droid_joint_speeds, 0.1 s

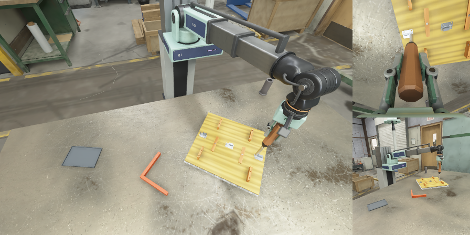R joints -6 96 155 155 0 -95 -123, 815 82 187, 1 0 -100, -77 -64 0, 27. Torso joints 605. Base. Camera 1029 -334 670, -61 16 -77, 26 96 -1

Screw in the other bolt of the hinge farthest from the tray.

[0.01, -0.01, 0.001, 0.002, 0.00, 0.01, -0.01, 0.90, 0.000, 0.000, 0.000, 0.00]
